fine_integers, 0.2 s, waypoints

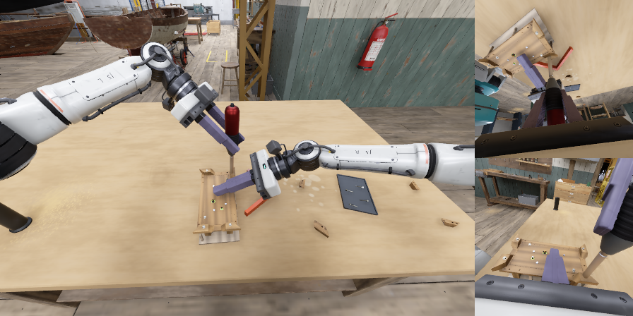R 445 41 847, -4 89 -46, 100 5 1, 0. L 510 -12 967, -25 -67 -70, 94 -34 -1, 36. Base. Camera 151 -3 1248, 73 -2 -68, -3 -100 0
44539,4144,84663,-15024,-15891,-9216,0,51046,-1233,96697,20786,14674,-8863,3604,0,0,0

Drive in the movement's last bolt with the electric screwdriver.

44546,4056,84077,-15104,-15949,-9094,0,51149,-1185,96251,20821,14668,-8825,134,0,0,4
